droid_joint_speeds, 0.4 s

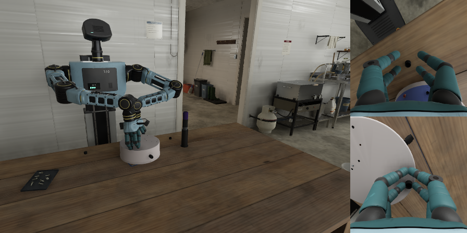R joints 79 -5 -89 55 -101 78 -91, 527 86 872, 6 11 -99, 87 -49 0, 0, tips 19 -7 130, 19 6 130, -19 14 131, -19 -14 131. L joints 58 56 -92 134 -118 87 140, 273 169 804, -11 5 -99, 50 87 -1, 34, tips 19 25 131, 19 -25 131, -19 -25 131, -19 25 131. Torso joints 687. Base. Camera 1442 -149 1320, -85 42 -30, 44 90 2

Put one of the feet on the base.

[0.00, 0.00, 0.00, 0.00, 0.00, 0.00, 0.00, 0.79, 0.000, -0.026, 0.004, 0.000, 0.034, 0.004, 0.000, 0.027, 0.005, 0.000, -0.027, 0.005, 0.00, 0.00, 0.00, 0.00, 0.00, 0.00, 0.00, 0.70, 0.000, 0.000, 0.000, 0.000, 0.000, 0.000, 0.000, 0.000, 0.000, 0.000, 0.000, 0.000, 0.000, 0.000, 0.000, 0.000]
